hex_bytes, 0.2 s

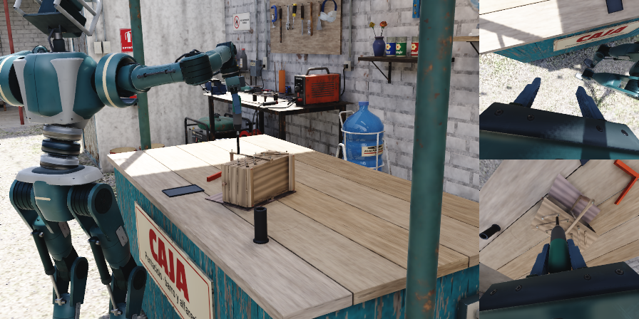R -16 254 1773, 16 99 1, -8 0 100, 32. L -785 237 2168, 34 94 0, -1 0 -100, 69. Base. Camera 599, -1 24 97, 100 3 0

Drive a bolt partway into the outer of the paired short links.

7E583D7D7800800800FFF8008008008008008005E5800800800
